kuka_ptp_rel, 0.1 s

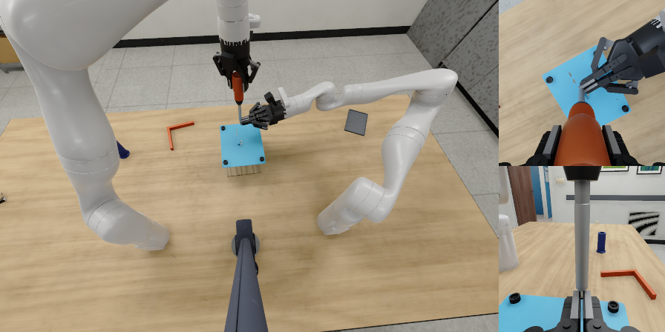R joints -42 81 -71 112 -18 31 115, 427 -38 199, -14 97 -17, 99 14 0, 2. L joints 38 26 -9 61 4 93 -20, 424 -14 377, 1 -1 -100, -45 -89 1, 37. Camera -96 -5 807, 47 -4 -88, -8 -100 0

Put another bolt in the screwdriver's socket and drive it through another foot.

R: GRIP(1.0)
L: PTP_REL {A1 0.87, A2 0.15, A3 0.83, A4 -0.43, A5 0.06, A6 0.41, A7 -3.85}
L: GRIP(0.4)
